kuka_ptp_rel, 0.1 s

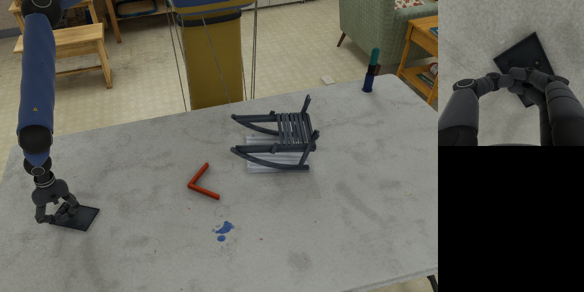R joints 78 47 -119 48 -56 13 -18, 825 -729 25, -2 -8 -100, -45 89 -6, 0, tips 0 -6 157, 15 6 159, -15 4 159. Torso joints 870. Base. Camera 1745 -294 1038, -74 11 -66, 21 98 -7

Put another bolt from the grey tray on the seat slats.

PTP_REL {A1 -0.04, A2 -0.37, A3 0.01, A4 -0.54, A5 -0.11, A6 0.22, A7 -0.11}
